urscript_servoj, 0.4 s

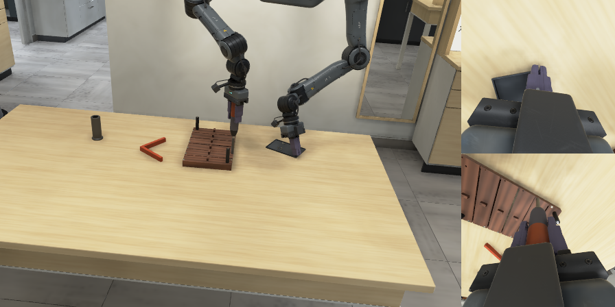R joints 65 12 -97 69 -70 -18 -2, 473 -52 189, 0 0 -100, 54 84 0, 34. L joints 2 17 -59 76 37 -70 84, 323 181 20, 22 36 -91, 86 -52 0, 2. Torso joints 637. Base. Camera 1960 490 893, -82 -30 -48, -38 93 6
servoj([1.1399, 0.2078, -1.6967, 1.2121, -1.2138, -0.3173, -0.0308]) # right
rq_move(163) # right
servoj([0.0283, 0.3021, -1.0381, 1.3311, 0.6418, -1.2295, 1.4729]) # left
rq_move(251) # left
set_torso([0.637])
set_base([0.000, 0.000, 0.0000])

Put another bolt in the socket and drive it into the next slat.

servoj([1.1351, 0.2103, -1.7003, 1.2141, -1.2027, -0.3244, -0.0330]) # right
rq_move(255) # right
servoj([0.0281, 0.3029, -1.0382, 1.3320, 0.6419, -1.2298, 1.4727]) # left
rq_move(255) # left
